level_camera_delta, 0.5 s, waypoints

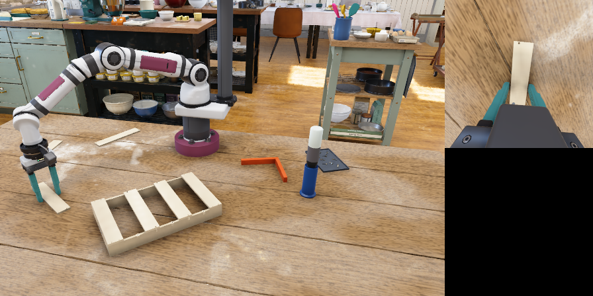R -521 603 837, 0 100 0, 69 0 73, 42. Camera 1376, 0 47 88, 100 0 0

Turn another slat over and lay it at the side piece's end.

R503487499500500500486
